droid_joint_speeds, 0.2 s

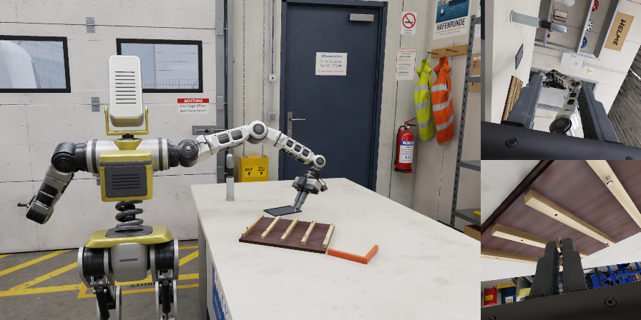R joints 151 69 95 53 2 89 -32, -25 -652 843, -33 52 -78, -88 -46 7, 6. L joints 22 29 -10 111 -65 72 36, 399 73 971, 0 -100 0, 0 0 100, 40. Torso joints 308. Base. Camera -1454 -124 1301, 96 -20 -17, -20 -98 0

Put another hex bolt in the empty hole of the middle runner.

[0.07, 0.15, -0.04, -0.06, 0.03, -0.03, -0.27, 1.00, 0.00, 0.00, 0.00, 0.00, 0.00, 0.00, 0.00, 0.64, 0.000, 0.000, 0.000, 0.00]
